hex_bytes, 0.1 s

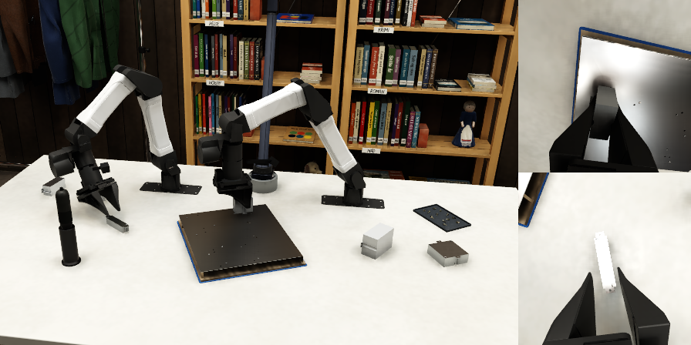R -411 742 1428, 38 86 -34, -68 1 -74, 36. L -23 731 1463, 0 100 -1, 30 -1 -95, 24. Camera 791, 1 40 92, 100 -2 0

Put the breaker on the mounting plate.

80080080080080080084D7FF7F78138227F7801D15
